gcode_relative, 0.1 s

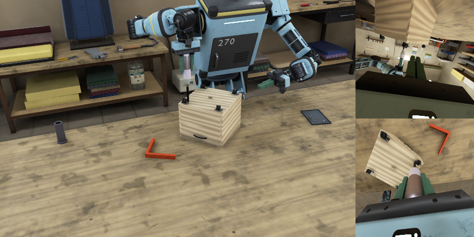R 471 -393 1096, 0 0 -100, 6 -100 0, 32. L 494 -43 966, 13 -98 -16, 99 13 0, 2. Base. Camera 1840 -810 1622, -85 23 -47, 28 96 -5

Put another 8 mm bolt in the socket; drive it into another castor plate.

T1 G91 G1 X-0.7 Y0.1 Z3.1 A0.0 B0.0 C0.0 S0.0
T2 G91 G1 X0.0 Y0.0 Z0.0 A0.0 B0.0 C0.0 S0.0
